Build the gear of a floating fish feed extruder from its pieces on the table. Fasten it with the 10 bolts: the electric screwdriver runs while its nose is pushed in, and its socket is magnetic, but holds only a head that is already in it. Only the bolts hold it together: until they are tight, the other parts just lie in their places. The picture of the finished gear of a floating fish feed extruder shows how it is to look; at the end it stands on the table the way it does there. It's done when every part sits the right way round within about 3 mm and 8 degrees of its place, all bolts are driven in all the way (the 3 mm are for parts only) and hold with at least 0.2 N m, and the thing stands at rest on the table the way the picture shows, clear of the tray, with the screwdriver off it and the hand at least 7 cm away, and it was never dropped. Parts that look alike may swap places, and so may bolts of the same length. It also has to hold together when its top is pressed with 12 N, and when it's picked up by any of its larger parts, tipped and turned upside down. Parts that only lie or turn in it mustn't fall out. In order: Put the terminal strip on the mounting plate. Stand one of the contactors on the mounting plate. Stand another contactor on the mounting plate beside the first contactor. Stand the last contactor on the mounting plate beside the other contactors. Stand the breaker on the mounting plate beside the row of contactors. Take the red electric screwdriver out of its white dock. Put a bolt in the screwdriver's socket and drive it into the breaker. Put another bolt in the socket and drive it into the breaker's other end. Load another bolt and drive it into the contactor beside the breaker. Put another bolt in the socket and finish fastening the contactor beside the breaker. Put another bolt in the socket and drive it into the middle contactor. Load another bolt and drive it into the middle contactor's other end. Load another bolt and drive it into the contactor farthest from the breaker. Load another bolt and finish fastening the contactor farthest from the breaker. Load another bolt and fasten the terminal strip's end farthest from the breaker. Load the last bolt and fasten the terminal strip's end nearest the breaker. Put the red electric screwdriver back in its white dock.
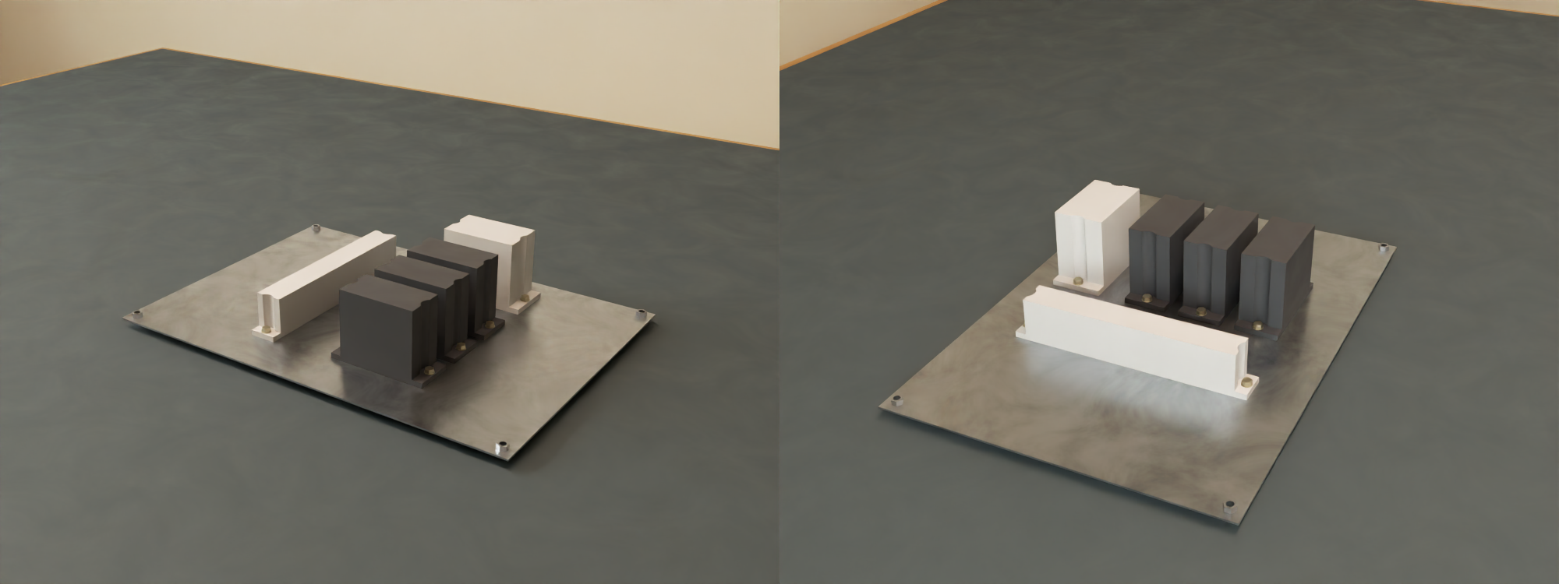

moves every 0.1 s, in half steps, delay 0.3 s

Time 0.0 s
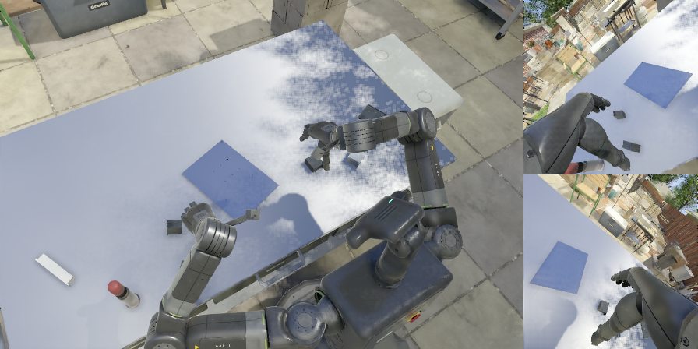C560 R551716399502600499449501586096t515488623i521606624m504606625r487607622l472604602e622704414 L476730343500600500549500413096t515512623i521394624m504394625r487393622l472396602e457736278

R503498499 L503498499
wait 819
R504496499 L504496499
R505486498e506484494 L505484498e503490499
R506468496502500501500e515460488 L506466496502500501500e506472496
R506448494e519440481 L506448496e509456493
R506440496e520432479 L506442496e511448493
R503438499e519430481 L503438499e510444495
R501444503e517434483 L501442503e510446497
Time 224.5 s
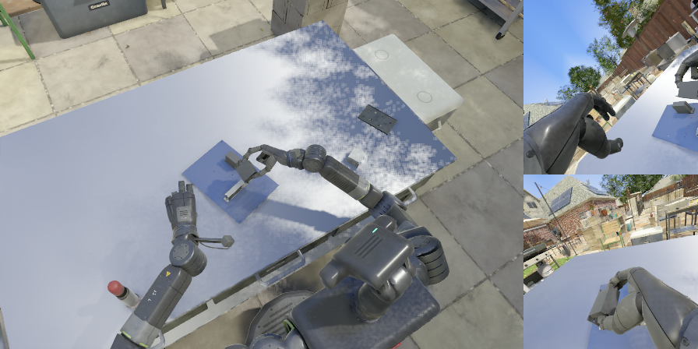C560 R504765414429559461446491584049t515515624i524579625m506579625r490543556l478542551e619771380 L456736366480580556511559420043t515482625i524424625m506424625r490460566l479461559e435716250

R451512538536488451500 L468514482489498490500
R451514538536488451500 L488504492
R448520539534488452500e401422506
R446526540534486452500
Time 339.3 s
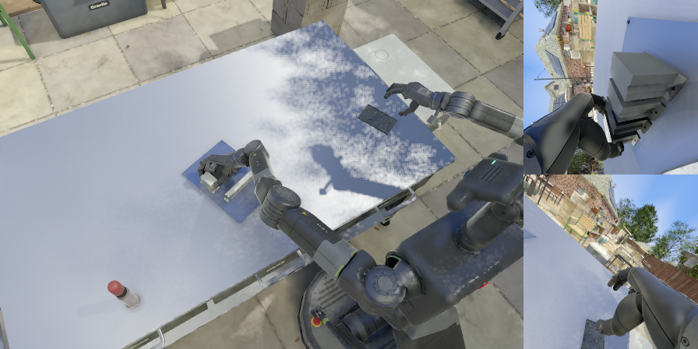C560 R633744471471591529435459564066t515506624i524587625m506587625r490541566l479540559e736722414 L467796418450568446574503433057t514489624i524418626m506417625r490457556l478458551e525727359

L499480497l500500503
L501456498r500500502l500500502
L501438498r500500502
L499434496r500500502
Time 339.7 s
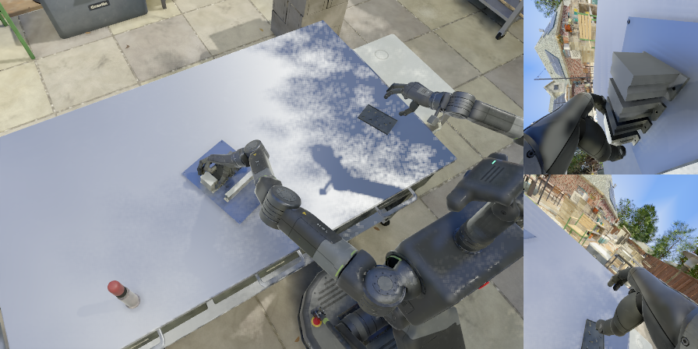C560 R633744471471591530435459564066t515506624i524587625m506587625r490541566l479540559e736722414 L467796418450568446574503433068t515495624i524412626m506412625r490459562l479460556e525727359

L499452496r500500502l500500501
L499476497
hold
Ll501501501
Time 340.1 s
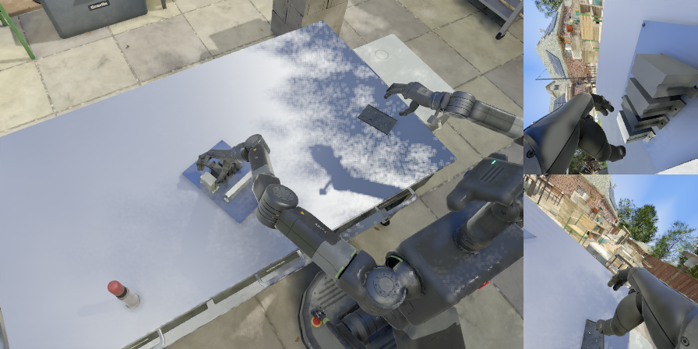C560 R633744471471591530435459564066t515506624i524587625m506587625r490541566l479540559e736722414 L467786418449568447574503433068t515495624i524412626m506412625r490459564l478460558e522720357

Lr500501501
hold
hold
hold
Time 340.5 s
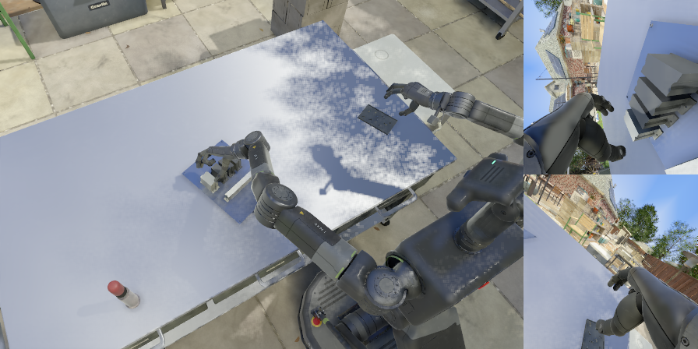C560 R633744471471591529435459564066t515506624i524587625m506587625r490541566l479540559e736722414 L467783418450568446574503433068t515495624i524412626m506412625r490459565l479461559e521719356

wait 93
L505488493503504499500
L515470486508510494500e470458464
L529450476518516490500
L545438467527524482500
L556436460531530477500
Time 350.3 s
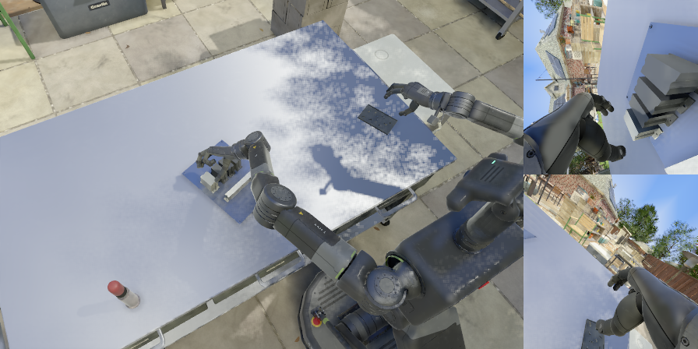C560 R633744471471591529435459564066t515506624i524587625m506587625r490541566l479540559e736722414 L468782418449568448573503432068t515495624i524412626m506412625r490460566l479461560e520718355

L561432458536534476500
L564434457536534475500e455466363
L567432454539536473500
L567434454538536475500
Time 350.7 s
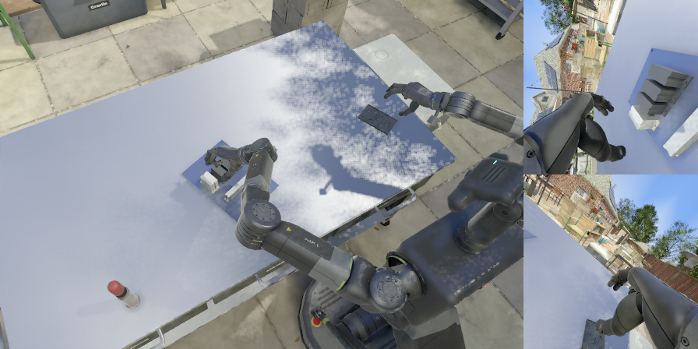C560 R633744471471591530435459564066t515506624i524587625m506587625r490541566l479540559e736722413 L477771413451582470561509421068t515495624i524412626m506412625r490460566l479461560e509705337

L567436454538536475500
L564438457536538475500
L561438458536538475500
L556442460534534476500
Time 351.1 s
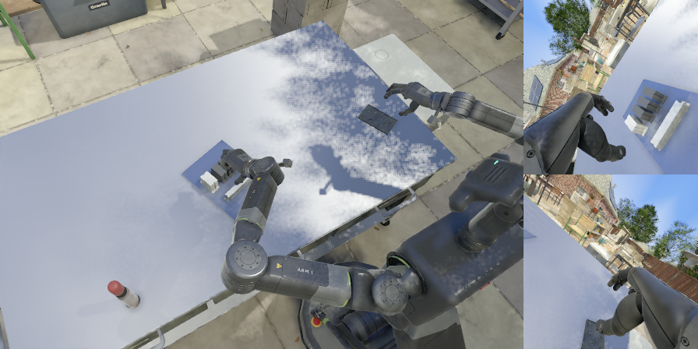C560 R633744471471591530435459564066t515506624i524587625m506587625r490541566l479540559e736722413 L490759405462592504543522412068t515495624i524412626m506412625r490460566l479461560e501701310

L548452466528528480500
L534466476522520485500
L517482489
L506494496503504497500
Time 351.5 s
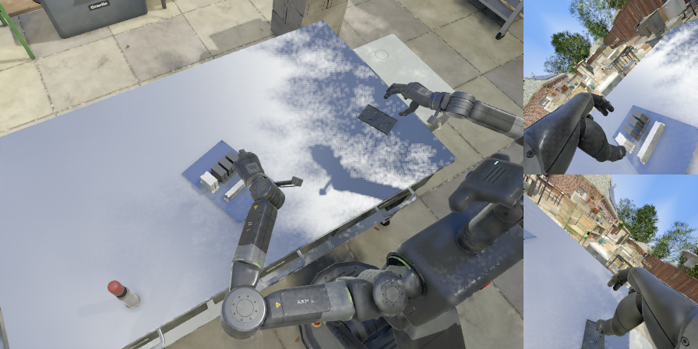C560 R633744470471591530435459564066t515506624i524587625m506587625r490541566l479540559e736722414 L503748399481592533526537411068t515495624i524412626m506412625r490460566l479461560e501706286

hold
hold
hold
hold
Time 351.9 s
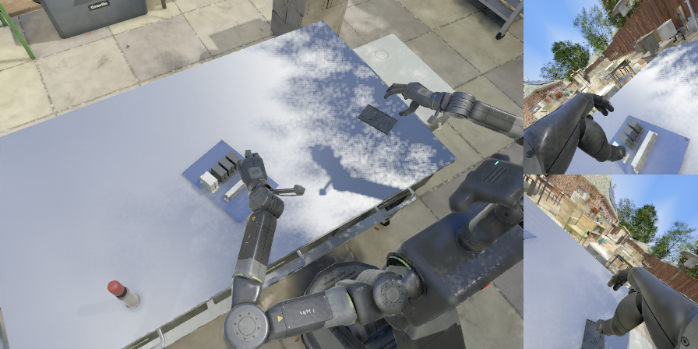C560 R633744470471591530435459564066t515506624i524587625m506587625r490541566l479540559e736722414 L506744397488591541522542412068t515495624i524412626m506412625r490460566l479461560e502708279

L500498500 B500504500
B500515500
B500530500
B500543500
B500550501
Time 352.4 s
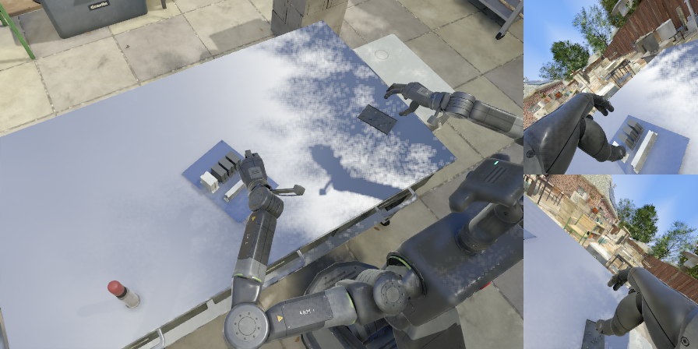C560 R633744470471591530435459564066t515506624i524587625m506587625r490541566l479540559e735722413 L506744396488591541522542412068t515495624i524412626m506412625r490460566l479461560e502708278

B500549501
B499542501
B499529500
B500513500
